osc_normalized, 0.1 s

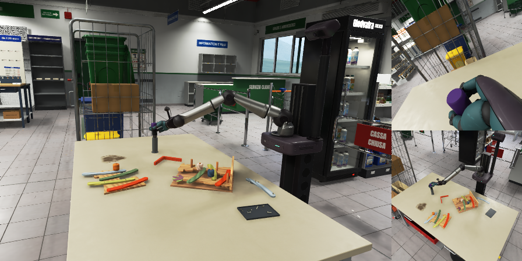R 760 -492 168, 83 -32 -46, -36 -93 0, 10, tips 16 38 121, 23 62 124, 6 63 123, -10 41 59, -21 39 55. Base. Camera 1220 1292 573, -40 -89 -22, -92 40 3

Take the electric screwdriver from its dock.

[0.000, 0.000, 0.000, 0.000, 0.000, 0.000, 0.88, 0.001, 0.009, 0.001, 0.000, -0.006, 0.001, 0.000, -0.007, 0.000, 0.000, 0.000, 0.000, 0.000, 0.000, 0.000, 0.000, 0.000, 0.000]
